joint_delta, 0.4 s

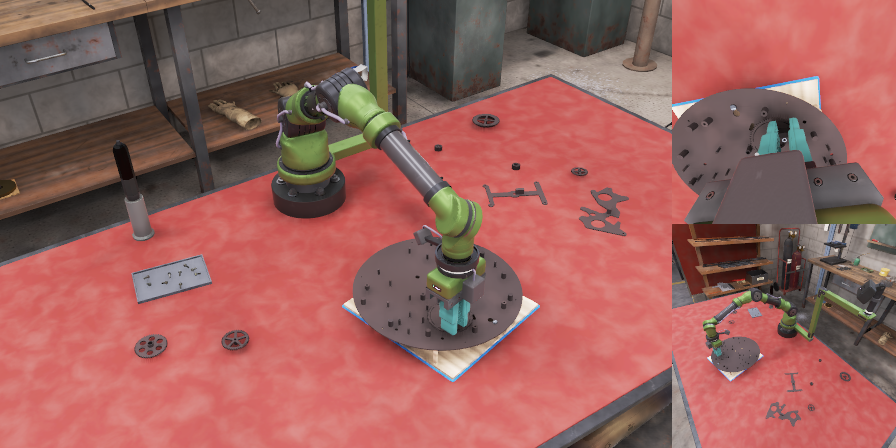R joints 11 54 18 61 -38 79 -29, 557 -13 61, 0 1 -100, 22 -97 -1, 17. Camera 1238 -579 917, -72 37 -59, 50 87 -6

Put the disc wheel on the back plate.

R501501500504502494503483
